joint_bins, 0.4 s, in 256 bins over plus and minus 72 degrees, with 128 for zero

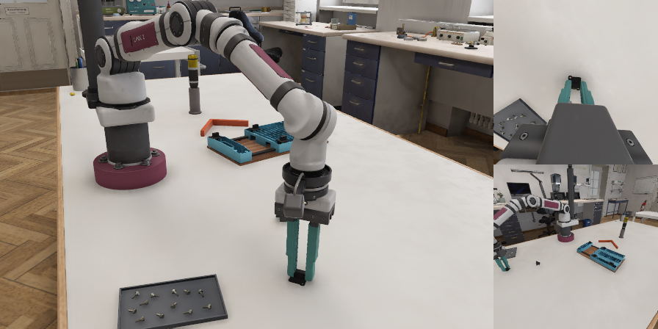R joints 70 69 50 -20 72 -134, 185 -518 778, 0 0 -100, 69 -72 0, 17. Camera -106 -1009 1186, 35 86 -38, 93 -38 0

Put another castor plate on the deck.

127 121 135 128 127 128 46
